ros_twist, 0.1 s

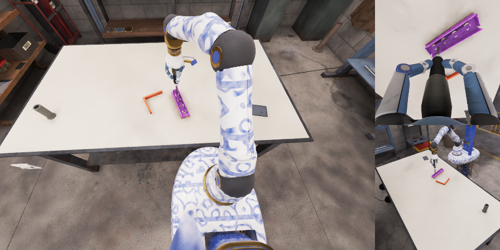R 584 181 179, 5 3 -100, -70 71 -1, 22, tips 0 -19 146, 17 9 146, -17 10 147. Base. Camera 6 148 700, 48 -2 -88, -5 -100 0

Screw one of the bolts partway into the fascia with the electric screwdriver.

twist: {linear: {x: 0.000, y: 0.000, z: 0.000}, angular: {x: 0.00, y: 0.00, z: 0.00}}
gripper: {position: 0.007}
thumb: {thumb_x: 0.000, thumb_y: 0.000, thumb_z: 0.000}
index: {index_x: 0.000, index_y: 0.000, index_z: 0.000}
middle: {middle_x: 0.000, middle_y: 0.000, middle_z: 0.000}
cmd_vel: {linear: {x: 0.000, y: 0.000}, angular: {z: 0.00}}
